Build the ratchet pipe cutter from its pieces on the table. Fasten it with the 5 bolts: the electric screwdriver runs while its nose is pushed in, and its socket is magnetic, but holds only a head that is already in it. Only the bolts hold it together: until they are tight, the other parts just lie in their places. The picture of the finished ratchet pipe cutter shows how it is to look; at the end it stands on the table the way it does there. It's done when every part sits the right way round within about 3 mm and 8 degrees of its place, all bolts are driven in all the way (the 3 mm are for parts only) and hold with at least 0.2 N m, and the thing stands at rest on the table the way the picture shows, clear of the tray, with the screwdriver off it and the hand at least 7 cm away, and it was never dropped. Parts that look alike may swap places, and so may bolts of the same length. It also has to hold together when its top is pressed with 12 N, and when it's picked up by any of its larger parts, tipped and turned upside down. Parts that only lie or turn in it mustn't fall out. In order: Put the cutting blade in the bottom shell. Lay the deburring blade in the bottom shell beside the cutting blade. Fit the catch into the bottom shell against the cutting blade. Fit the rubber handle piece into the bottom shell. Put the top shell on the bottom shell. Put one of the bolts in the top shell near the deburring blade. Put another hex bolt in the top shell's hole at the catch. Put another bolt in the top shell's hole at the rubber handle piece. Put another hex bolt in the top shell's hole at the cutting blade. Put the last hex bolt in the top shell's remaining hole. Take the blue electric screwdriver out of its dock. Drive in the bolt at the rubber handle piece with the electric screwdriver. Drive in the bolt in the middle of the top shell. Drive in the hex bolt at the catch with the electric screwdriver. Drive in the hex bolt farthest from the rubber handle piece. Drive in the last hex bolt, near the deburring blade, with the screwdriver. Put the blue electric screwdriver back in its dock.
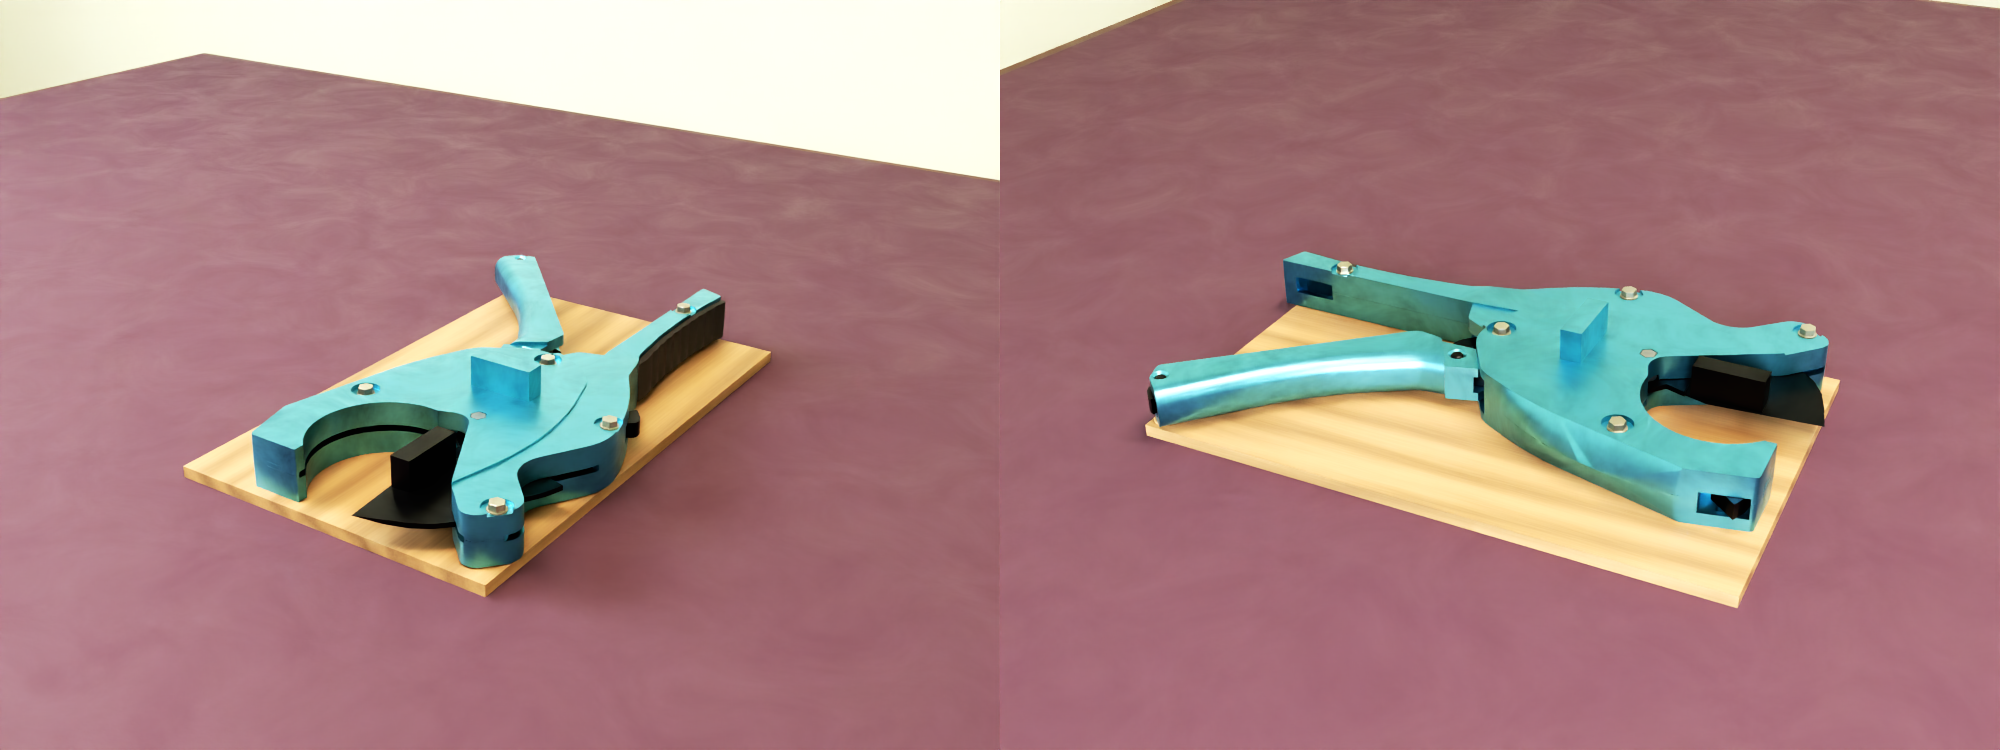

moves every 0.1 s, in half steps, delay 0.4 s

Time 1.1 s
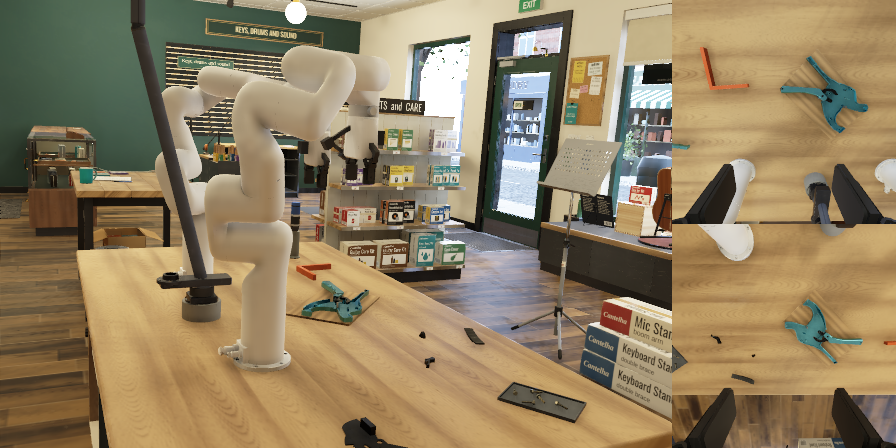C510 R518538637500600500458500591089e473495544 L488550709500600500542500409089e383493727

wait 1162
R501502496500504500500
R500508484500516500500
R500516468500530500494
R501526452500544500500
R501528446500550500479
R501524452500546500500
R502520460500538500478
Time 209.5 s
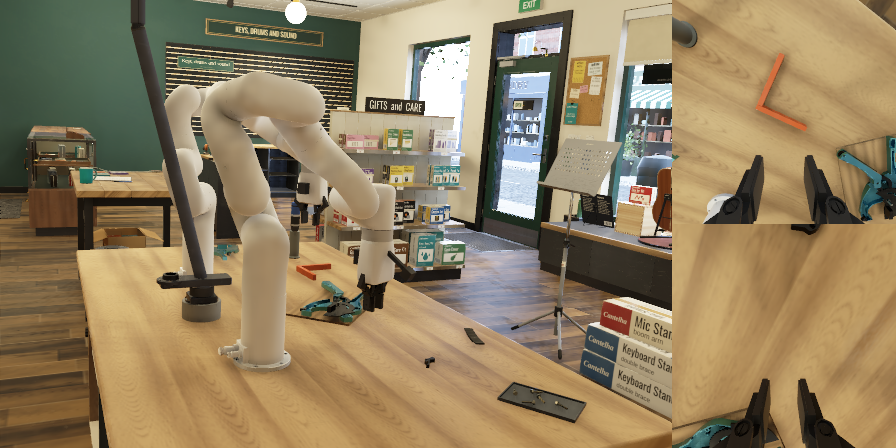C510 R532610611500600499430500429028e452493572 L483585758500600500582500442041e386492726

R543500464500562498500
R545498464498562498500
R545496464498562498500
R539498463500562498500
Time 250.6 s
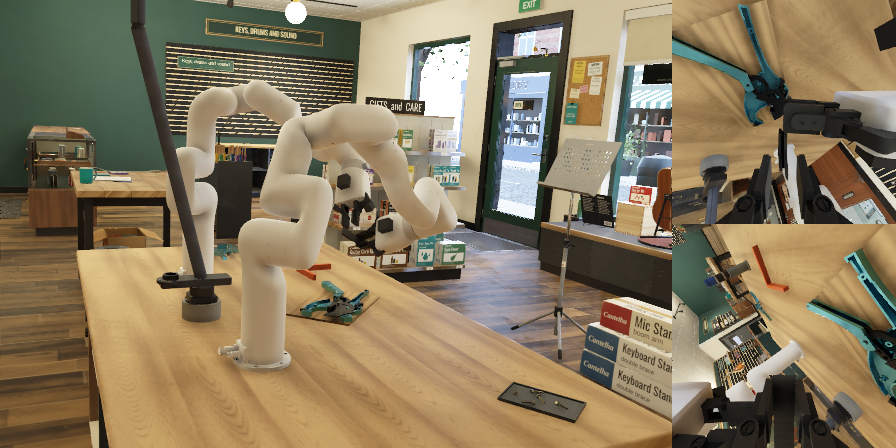C510 R524585686424538553498580440021e494507607 L515572687498581441580465450026e414492719

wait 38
L500500500500500500497
L499508494
L496518485498498500494
L493526479
L495526479
L498518484500498500500
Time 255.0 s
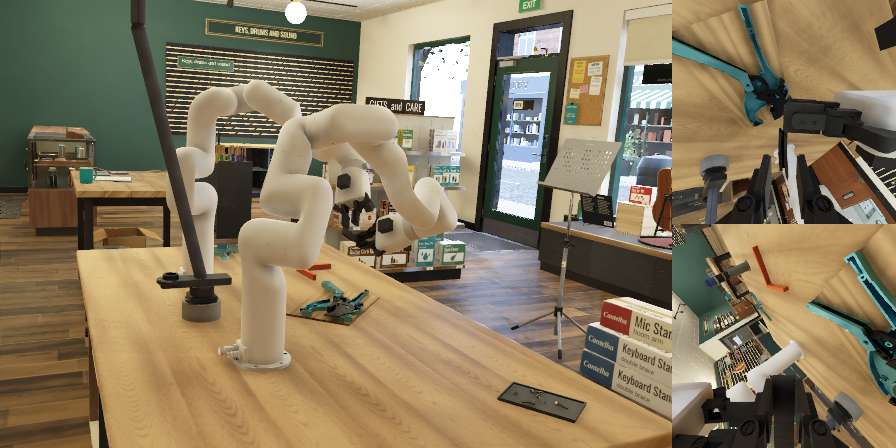C510 R524585686424538553498580440021e494507607 L515572687498581441580465450023e414492719

L499510492
hold
hold
hold
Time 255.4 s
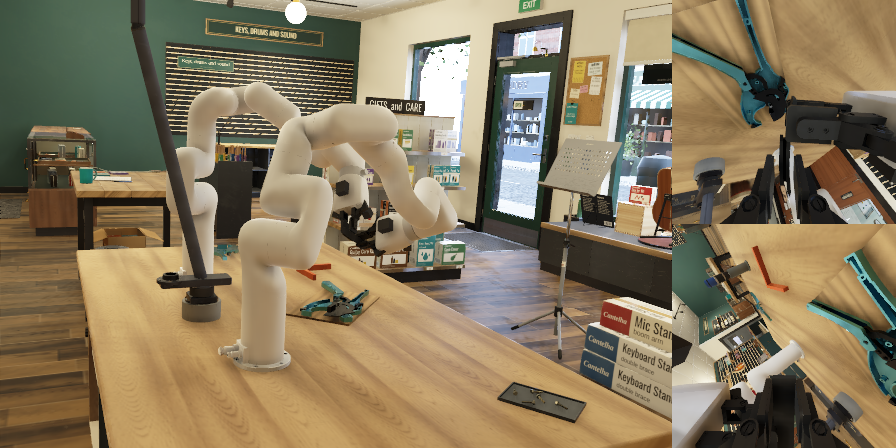C510 R524585686424538553498580440021e494507607 L514578682499580440580465452020e414492718

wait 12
L500500500500500500488
hold
hold
hold
hold
hold
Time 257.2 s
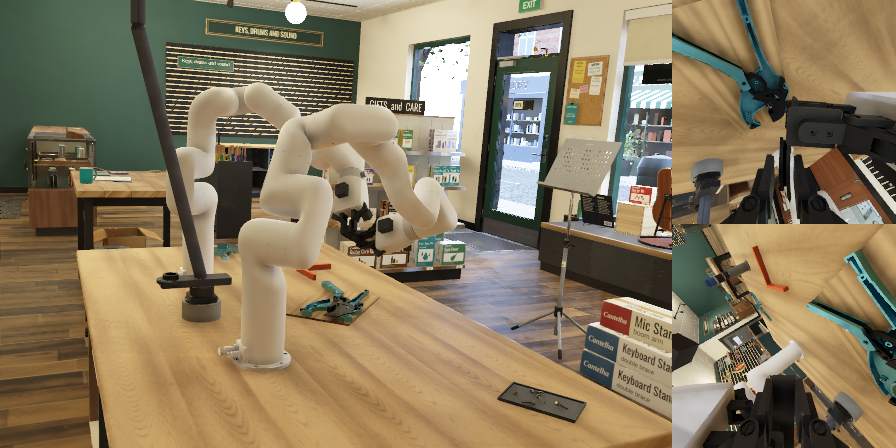C510 R524585686424538553498580440021e494507607 L514578682499580440580465452020e414492718

hold
hold
hold
hold
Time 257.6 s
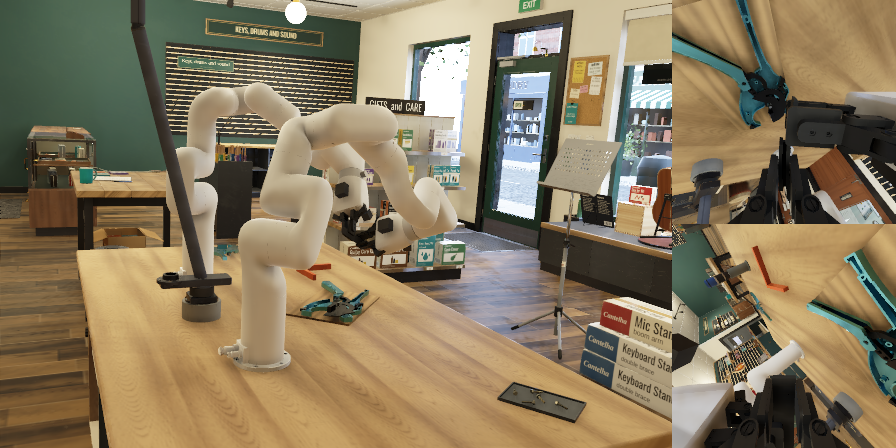C510 R524585686424538553498580440021e494507607 L514578682499580440580465452011e414492718

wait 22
R500500500500500500515
R500500500500500500514
hold
hold
hold
hold
R507496493
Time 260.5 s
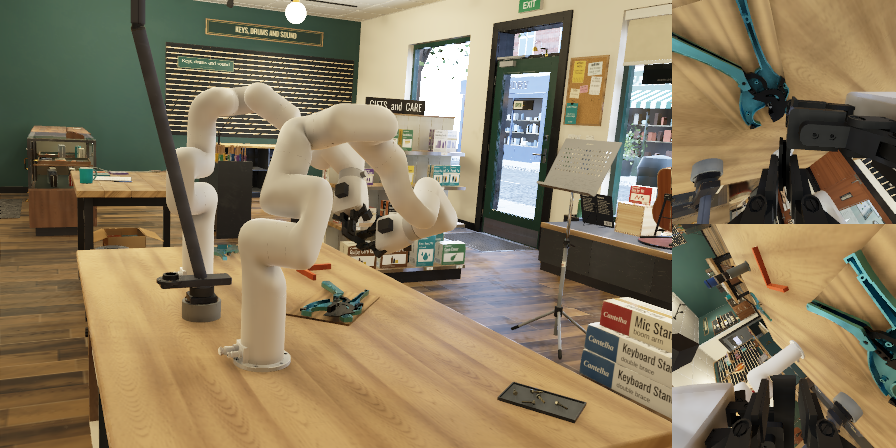C510 R524585686424538553498580440036e494507607 L514578682499580440580465452011e414492718

R523488483
R539482467498500498500
R543480453497500494500
R537488434490500484500 L501494508
R534498414480500473500 L501482520504498503500
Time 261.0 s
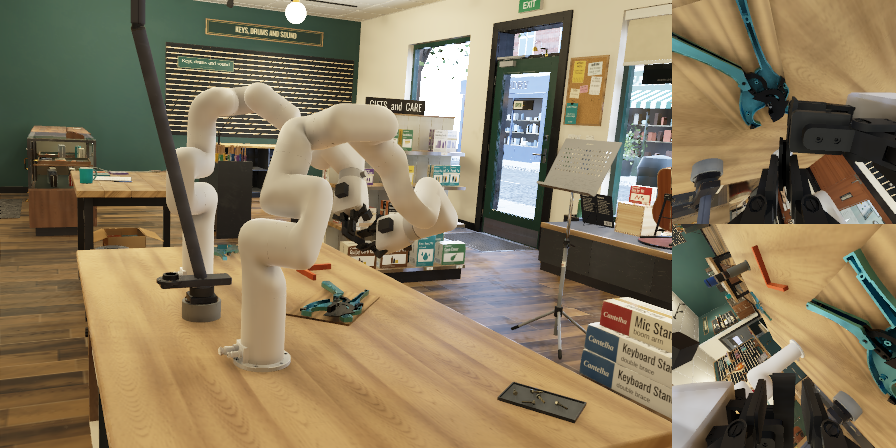C510 R526584684424538553498580440035e494507607 L514578682499580440580465452011e414492718

R528504403475500464503 L510498528518492504500
R524506400471498460500e455454431 L523546521535484509500
R526506399471500460505 L531588510549478513500
R524508400471498460500 L535600507555472510500
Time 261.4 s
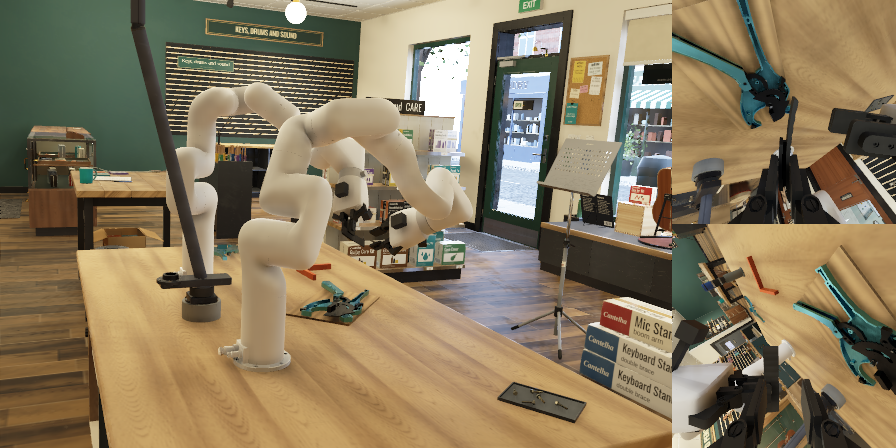C510 R534582673428547551505576436035e494505604 L514577683499580440581465452011e414492718

R526508401469498459500 L538596505556472506500
R528508401469498459500 L529600506552472503500
R528508399469500459500e469488391 L523594505540478502500e550530446
R524508398469500459500 L516586504524488499500
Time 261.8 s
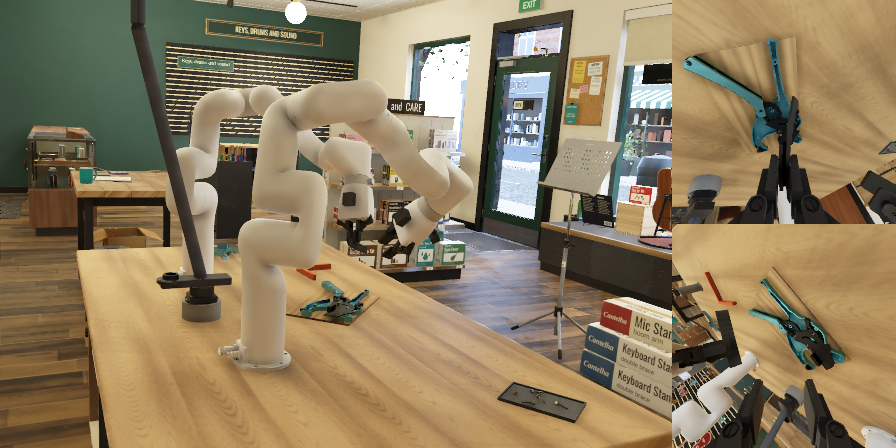C510 R540583651446574539524558422040e485496590 L519588688499593464589484457011e419494715

R524506400471498460500e461504406 L510574501514494498500
R525504407473498462500 L504558499
R521500420474498466500 L501540496
R516498444481498475500
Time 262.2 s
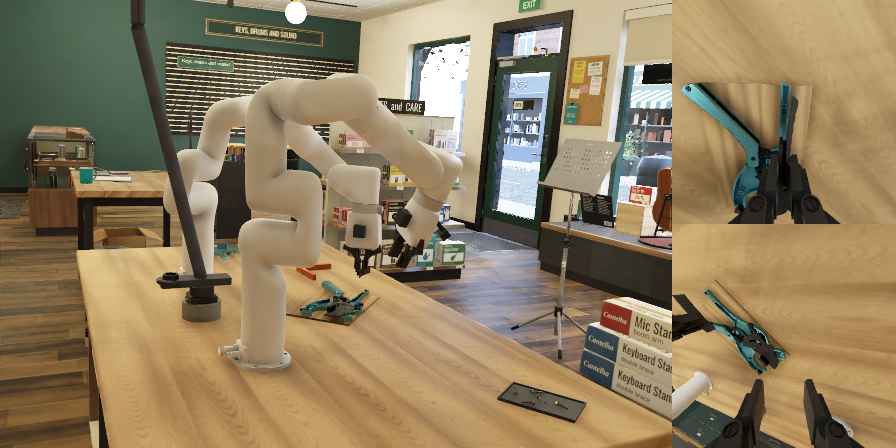C510 R546585629470593521537531412040e478492569 L525608689499600496596500471011e430499705

R511500465488500482500e478504483 L500504500
R504500484
hold
hold
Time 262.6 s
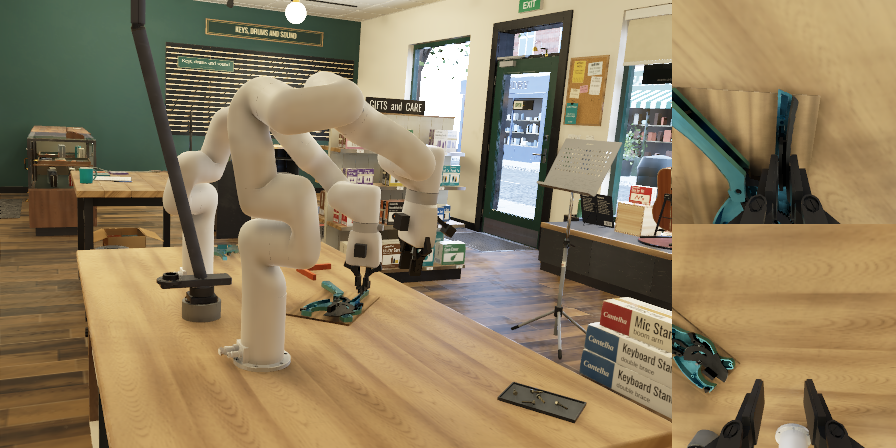C510 R551585609497600502542504409040e469493550 L526619689500600500596500472011e436504700

hold
hold
hold
hold
hold
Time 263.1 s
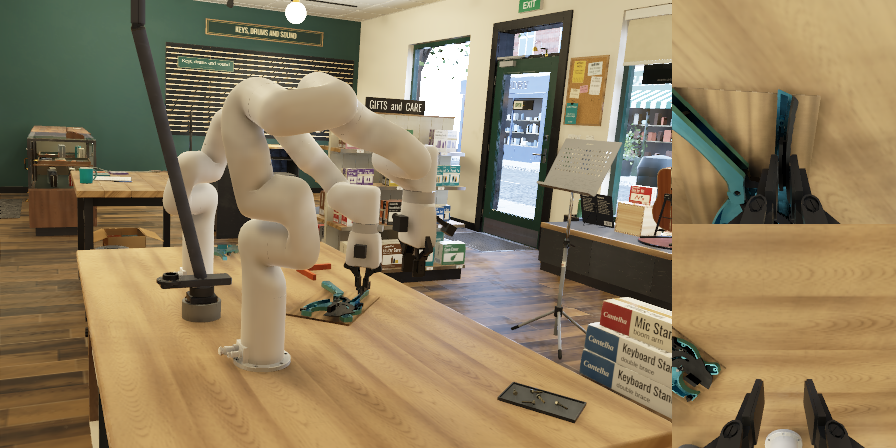C510 R551585607500600500542500409040e467494549 L526619689500600500596500472011e436504700

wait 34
L500500500502500500500
L502504498506498499500
L505508497508498497500
L502512498506500497500
L502512500504500499500
hold
hold
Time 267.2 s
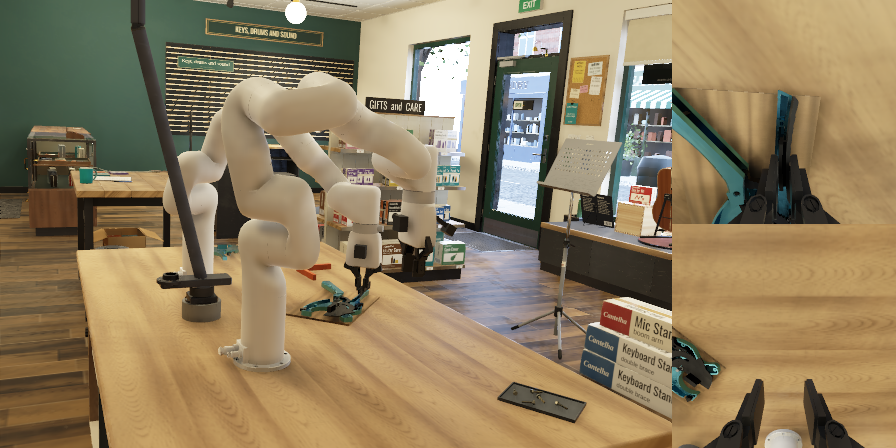C510 R551585607500600500542500409040e467494549 L526620689500600502596500473011e437504700

hold
hold
hold
hold
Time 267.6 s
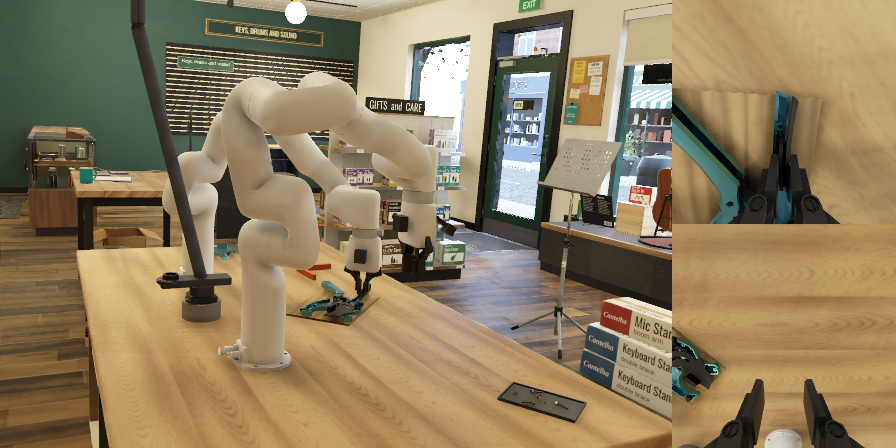C510 R551585607500600500542500409040e467494549 L526622689501600505596500473011e437505698

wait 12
L500500502500500498500
hold
hold
hold
hold
hold
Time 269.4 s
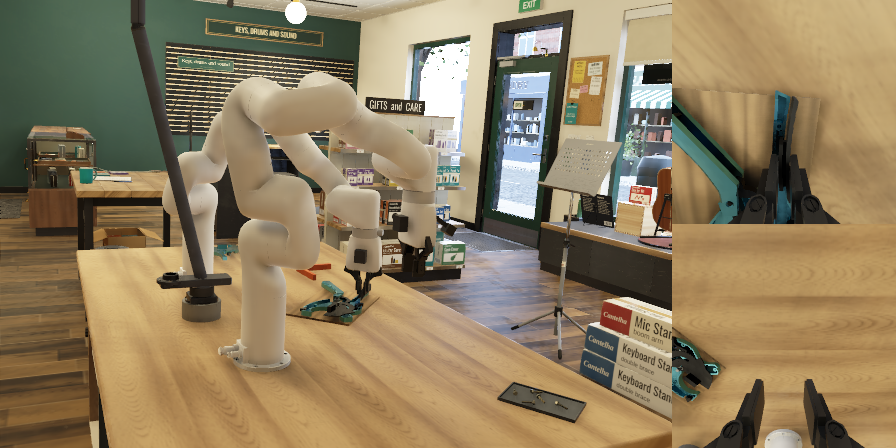C510 R551585607500600500542500409040e467494549 L527622689502600505596500473011e437505698

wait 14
L496502501
L496504501
L498506502
L498506502
hold
L498504502
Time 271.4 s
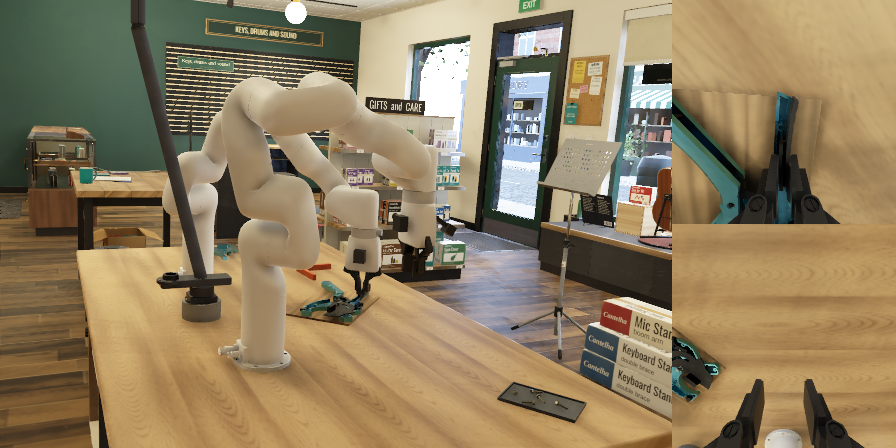C510 R551585607500600500542500409040e467494549 L526622689503600506596499473011e437505698

hold
L498506502
hold
hold
L498504500
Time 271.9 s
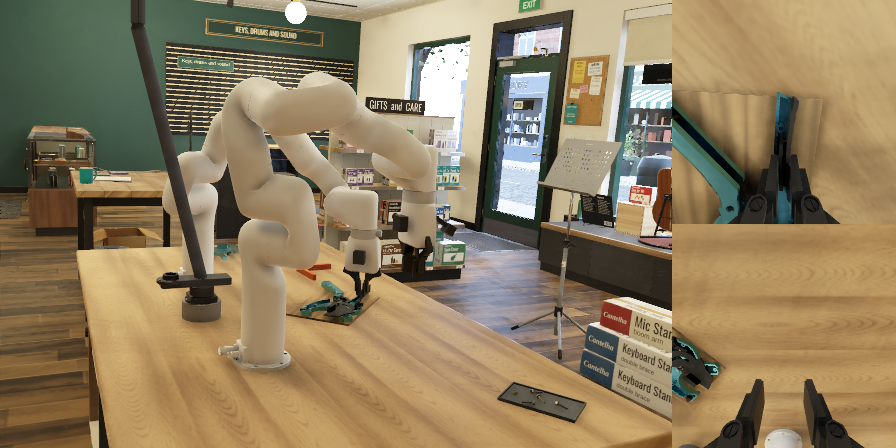C510 R551585607500600500542500409040e467494549 L526623689503600506596499472011e437505698

hold
hold
hold
hold
hold
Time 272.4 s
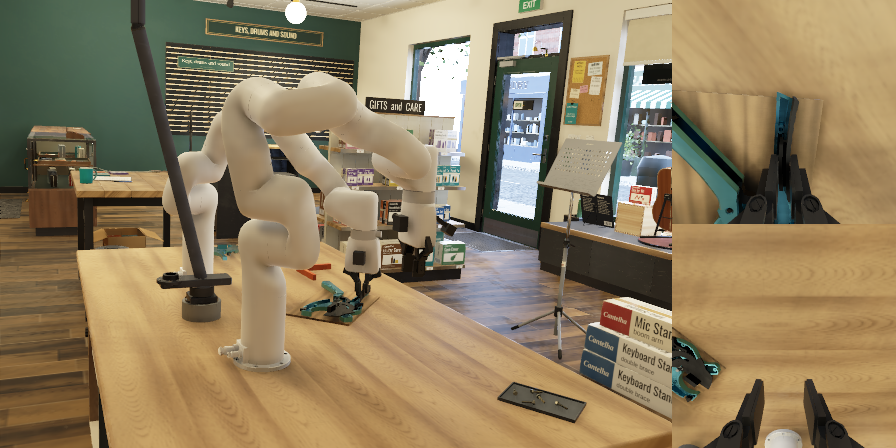C510 R551585607500600500542500409040e467494549 L526623689503600506596499473011e437505698

hold
L498504500
hold
L498504502
hold
hold
hold
Le503500506
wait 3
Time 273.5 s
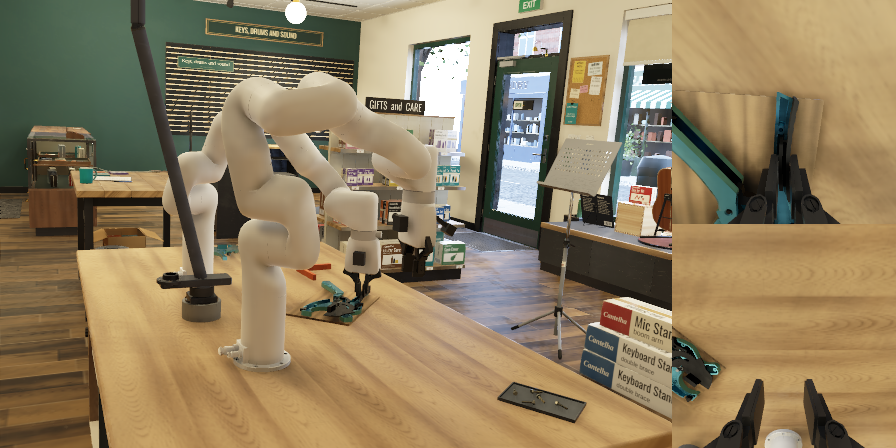C510 R551585607500600500542500409040e467494549 L526624689503600505596499473011e437505698

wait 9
L498504500
L498502498
L497502495
hold
hold
hold
hold
hold
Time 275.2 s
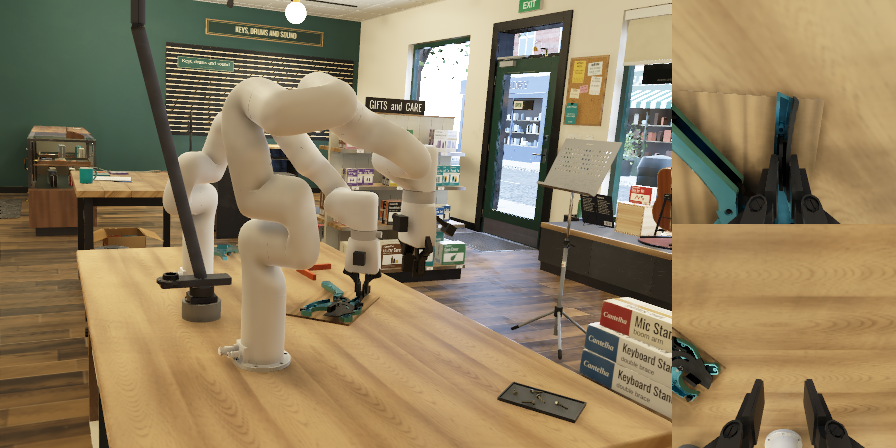C510 R551585607500600500542500409040e467494549 L526624689503600505596499473011e438505699

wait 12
L496502497498500502500
L498504498494500503500
L498506500489500505500
hold
hold
hold
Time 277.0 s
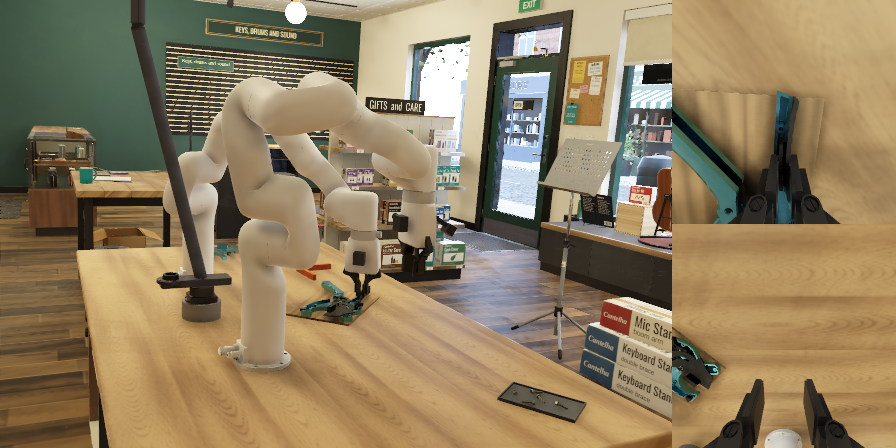C510 R551585607500600500542500409040e467494549 L526624689502600503596499473011e438505700

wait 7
Le510498528
hold
hold
hold
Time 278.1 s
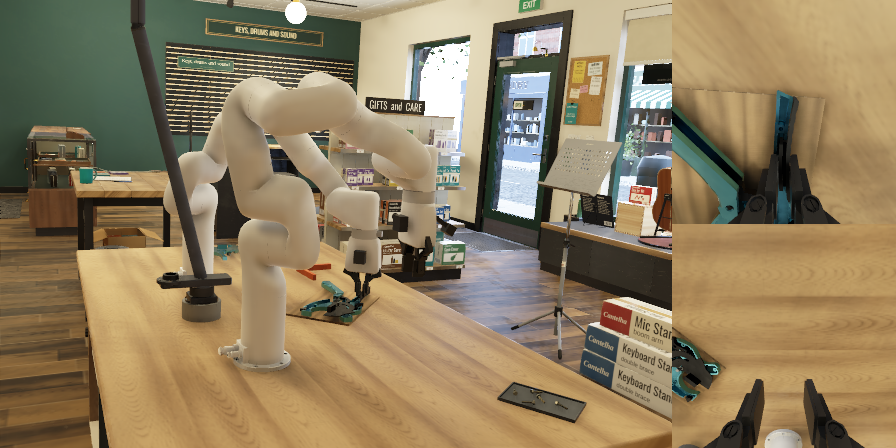C510 R551585607500600500542500409040e467494549 L526624689501600501596499473011e438505700

hold
hold
hold
hold
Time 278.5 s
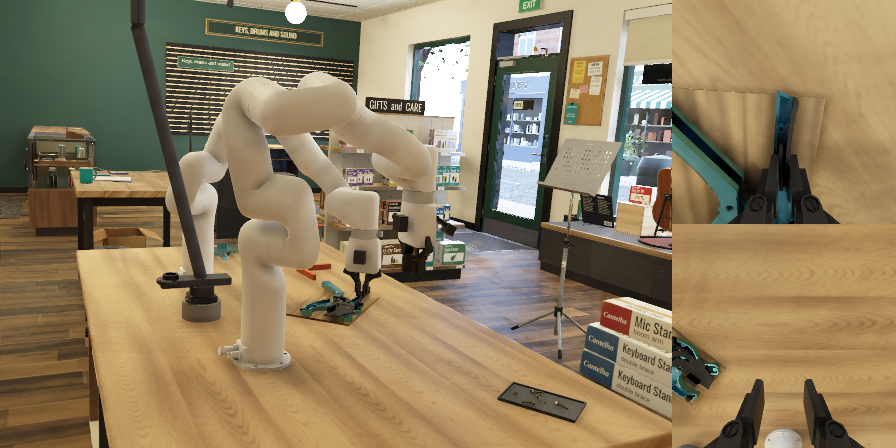C510 R551585607500600500542500409040e467494549 L526624689501600501596499473011e439504704

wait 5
L498506500
L500502498
L500496498
L500490498
L502486498
hold
hold
hold
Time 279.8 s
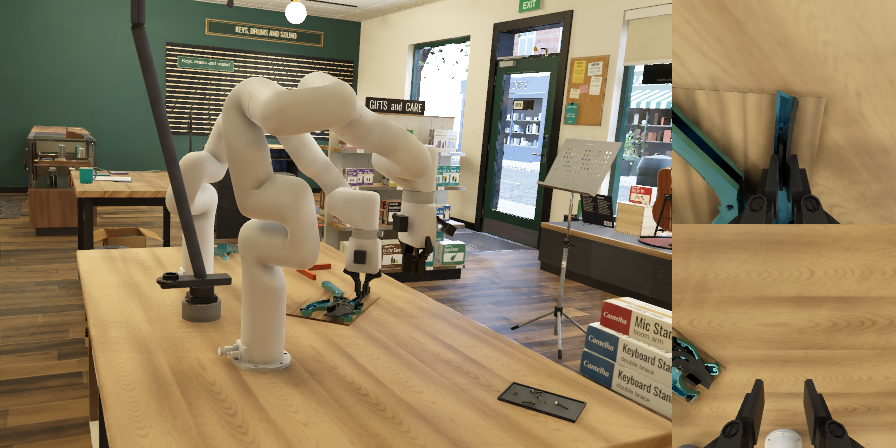C510 R551585607500600500542500409040e467494549 L526623689500600500596500473011e439504704

L500498500
hold
hold
hold
hold
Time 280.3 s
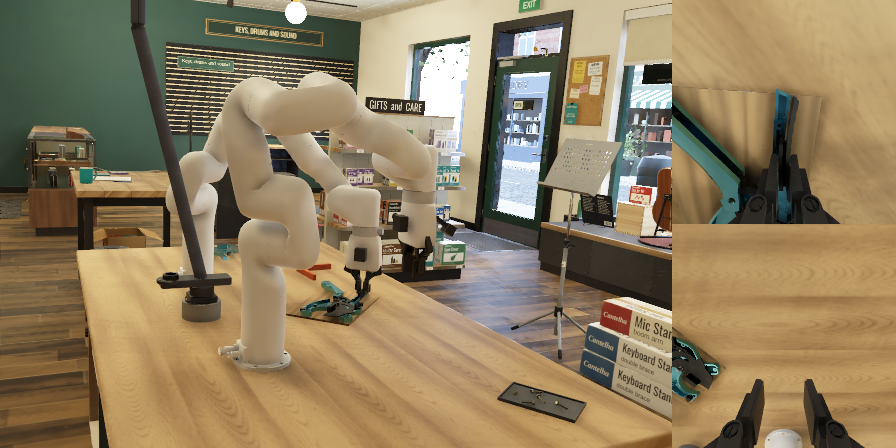C510 R551585607500600500542500409040e467494549 L526622689500600500596500473011e439504704

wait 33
L500504502506500497500
L502504502511500495500
L500504500
L502500502504498499500
hold
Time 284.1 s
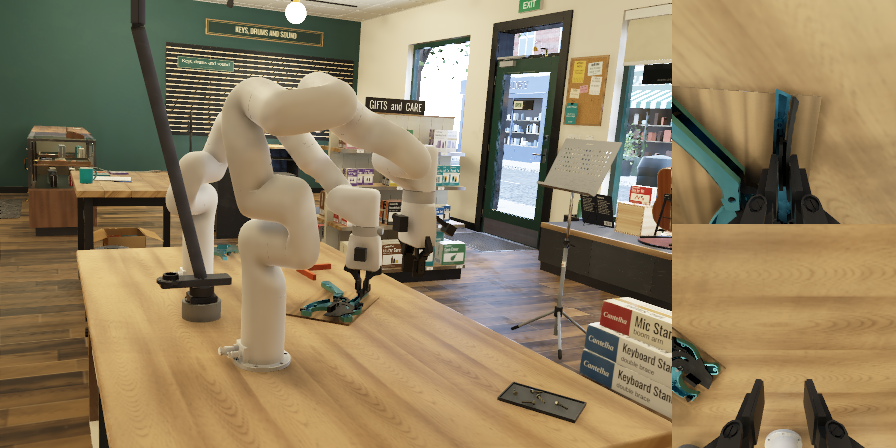C510 R551585607500600500542500409040e467494549 L526622689501600501596499473011e439504704

L500500498500500500500
hold
hold
hold
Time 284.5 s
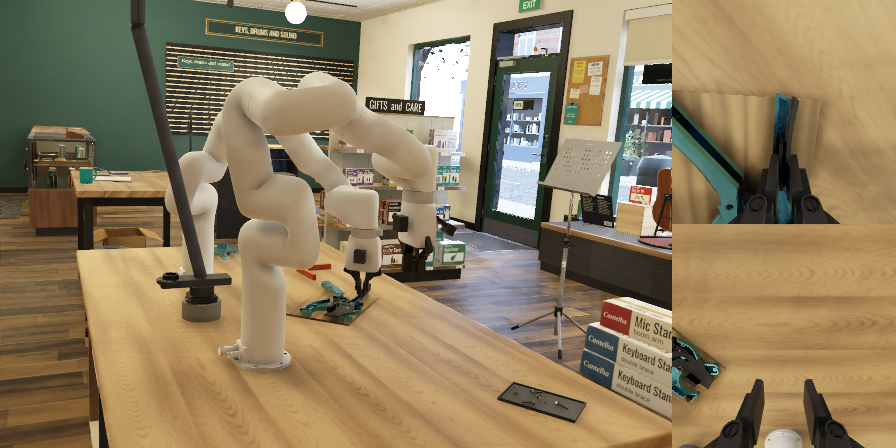C510 R551585607500600500542500409040e467494549 L526622689502600506596499473011e438504703

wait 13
L496502501
L494504501
L496506501
hold
hold
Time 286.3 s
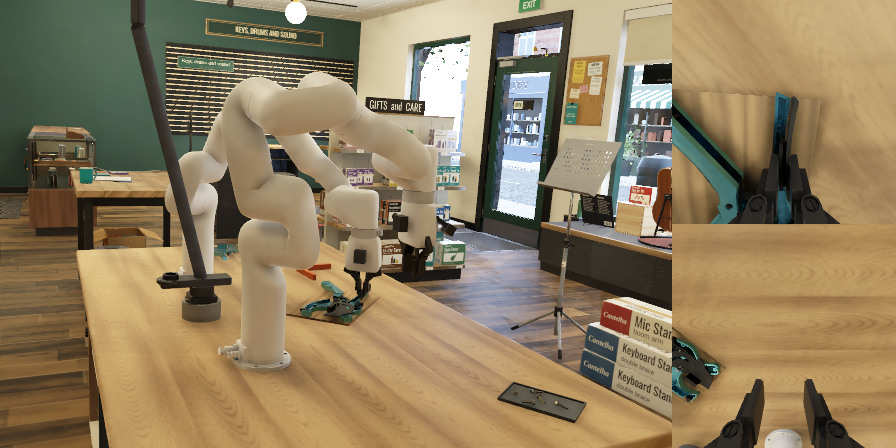C510 R551585607500600500542500409040e467494549 L526622689502600506596499473011e438504703

hold
L498508502
hold
hold
L498506502
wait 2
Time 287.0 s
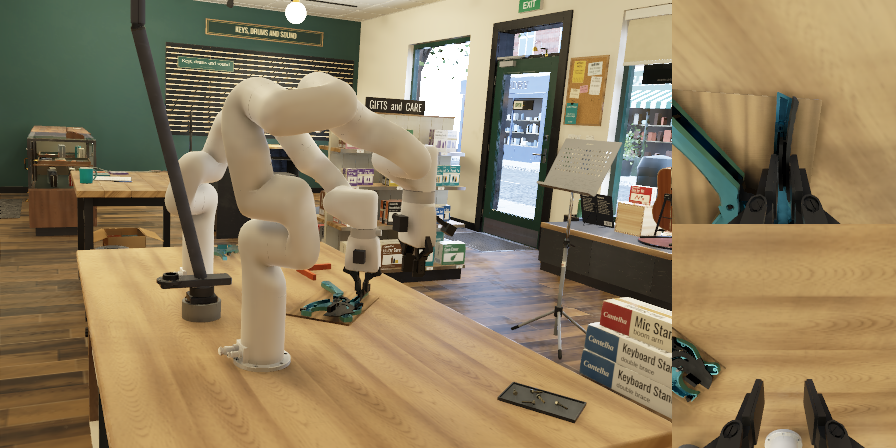C510 R551585607500600500542500409040e467494549 L526622690503600505596499473011e438504703

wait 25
L498502500
L500496500
hold
L502496500
hold
hold
hold
hold
hold
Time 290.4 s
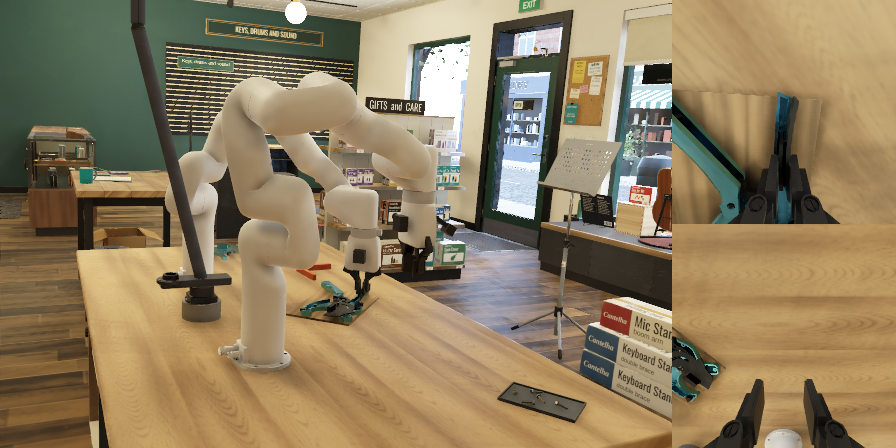C510 R551585607500600500542500409040e467494549 L526622690502600506596499473011e438504703

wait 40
L500500498
L500498498
hold
hold
hold
hold
Le505500511
hold
L500500500
hold
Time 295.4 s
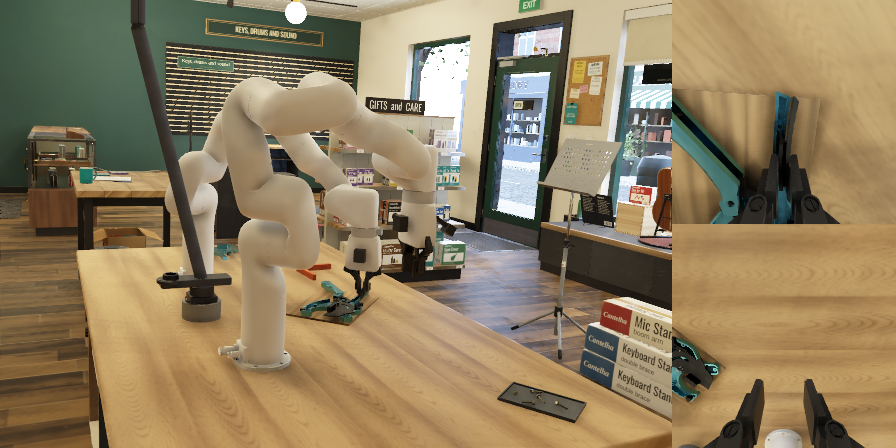C510 R551585607500600500542500409040e467494549 L526622689502600506596499473011e438504703

hold
hold
hold
hold
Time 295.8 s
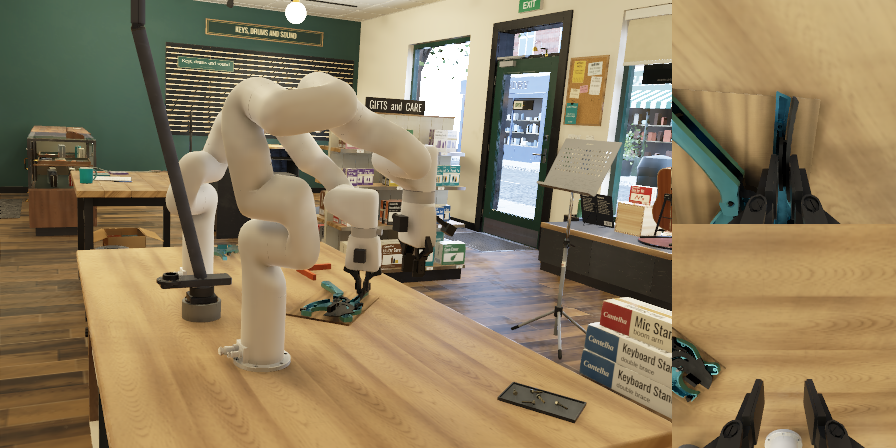C510 R551585607500600500542500409040e467494549 L526622689502600506596499473011e438504704

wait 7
L502498500502500502500
hold
hold
hold
hold
hold
hold
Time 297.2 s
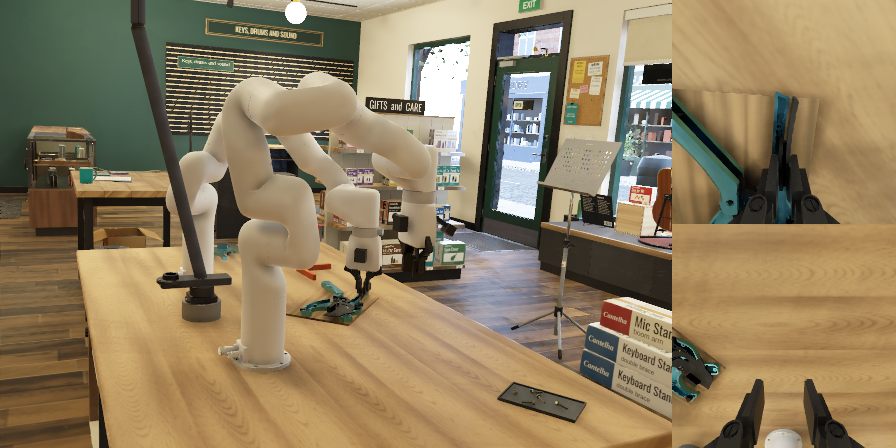C510 R551585607500600500542500409040e467494549 L527621689501600506596500473011e439504704

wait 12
L498502502
L496504501
L496506501
L498504500
L498506500
hold
hold
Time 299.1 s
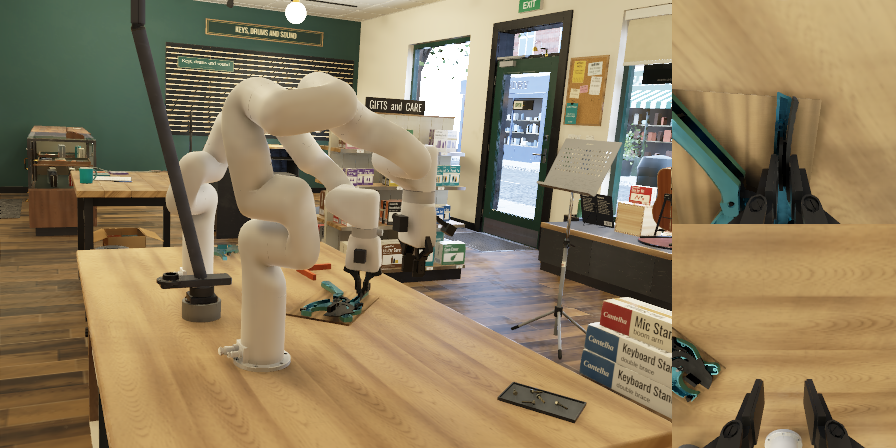C510 R551585607500600500542500409040e467494549 L526622689502600506596500473011e439504704

L498504502
hold
L498504502
L498504502
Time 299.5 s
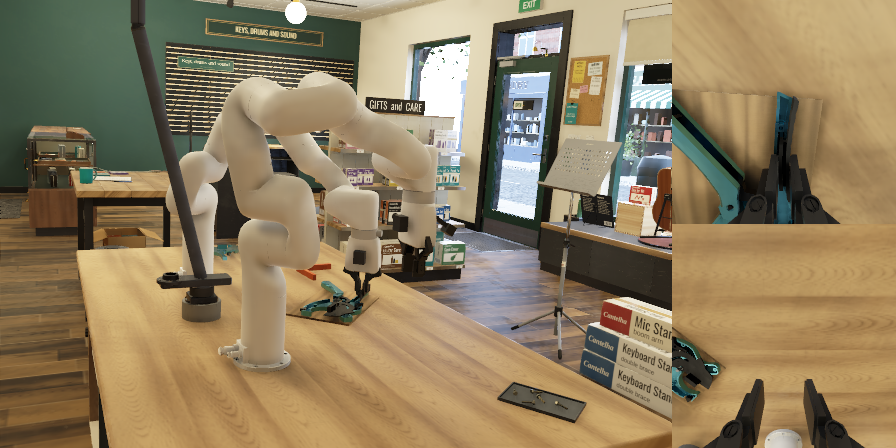C510 R551585607500600500542500409040e467494549 L526623689502600507596500473011e439504704

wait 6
L498504502
hold
L498504502
hold
hold
hold
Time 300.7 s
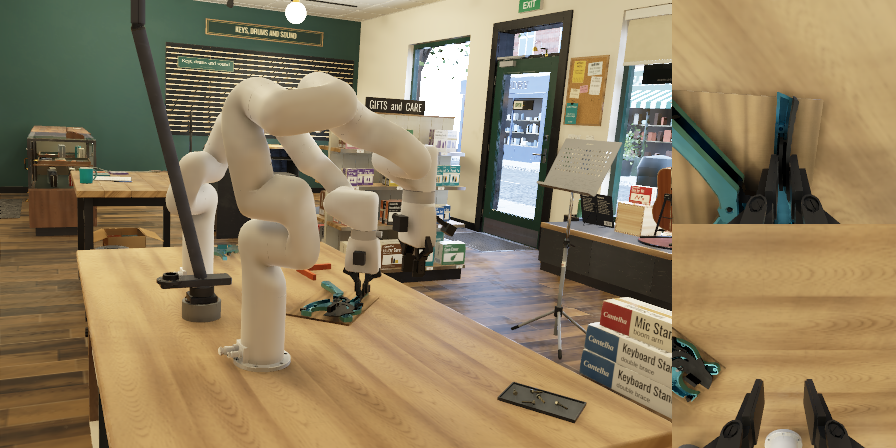C510 R551585607500600500542500409040e467494549 L526623689502600506596500473011e439504704

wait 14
L498504500
hold
hold
L498506502
hold
hold
hold
hold
hold
hold
Le507502519
hold
hold
hold
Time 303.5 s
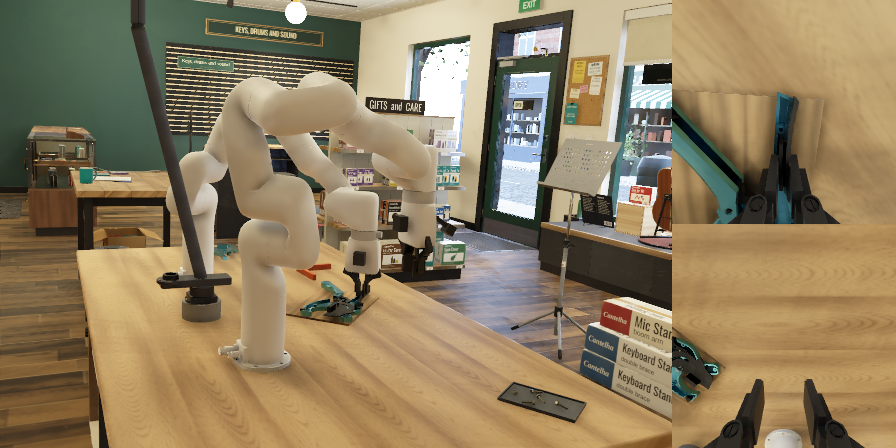C510 R551585607500600500542500409040e467494549 L526624689502600506596500473011e439504704

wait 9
L498504500
L498502500
L496500497
hold
hold
hold
hold
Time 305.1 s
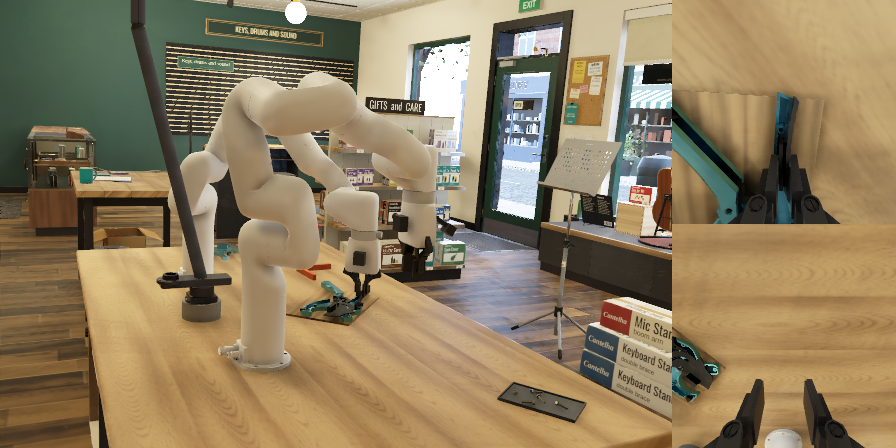C510 R551585607500600500542500409040e467494549 L526624689502600506596500473011e440504707

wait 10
L498500498
hold
hold
L498500498498500502500
L498502498494500503500
L498506500489500505500
L498508500492500503500
L498510500
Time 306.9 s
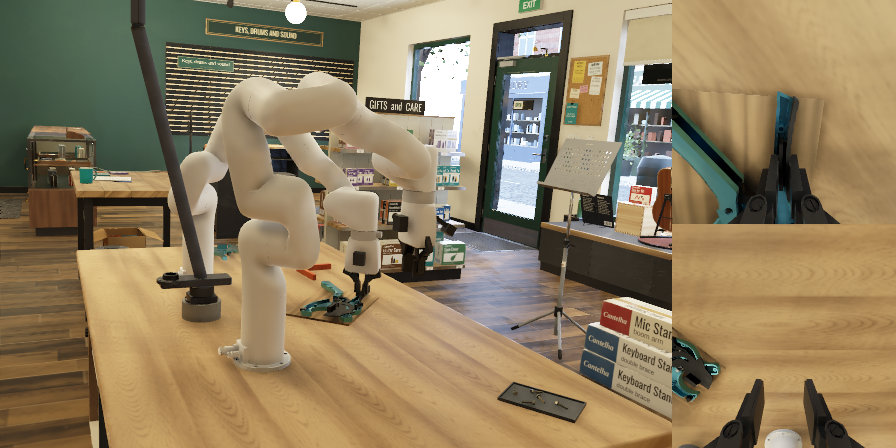C510 R551585607500600500542500409040e467494549 L526624689502600506596500473011e440504707

L498510500
L498508500
hold
hold
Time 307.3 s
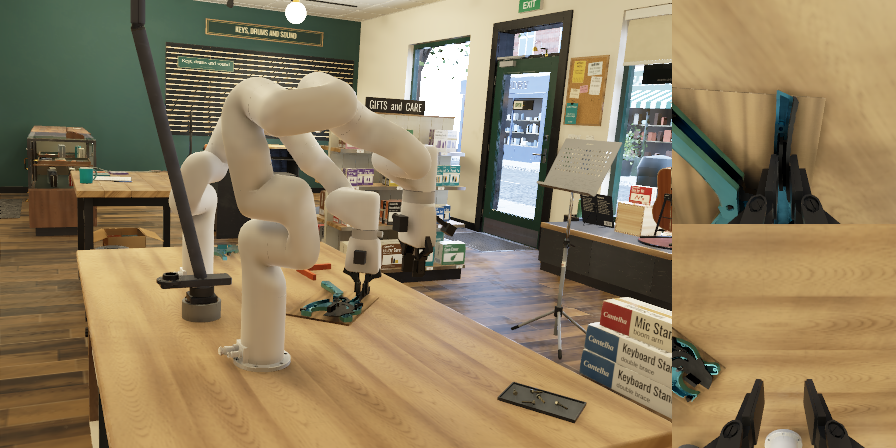C510 R551585607500600500542500409040e467494549 L526624689500600501596500473011e440504708

hold
L498506500
hold
hold
Le507502519
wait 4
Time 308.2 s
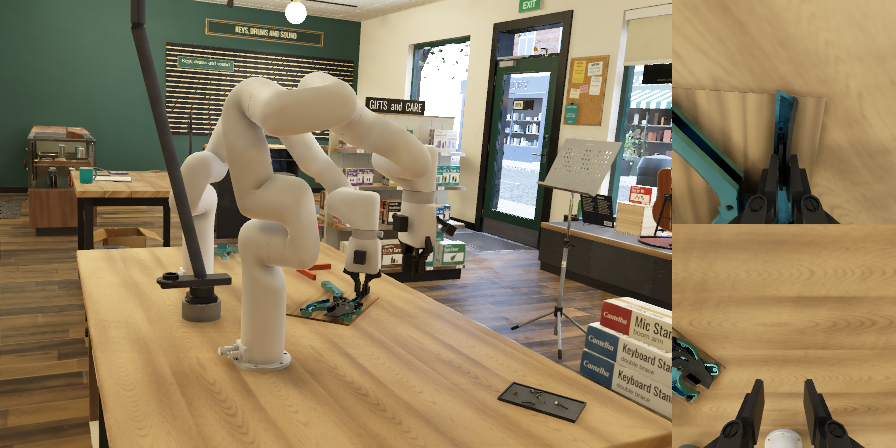C510 R551585607500600500542500409040e467494549 L526624689500600501596500473011e441504710

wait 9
L500502500
L502496498
L502490498
L504488501
L504490501
hold
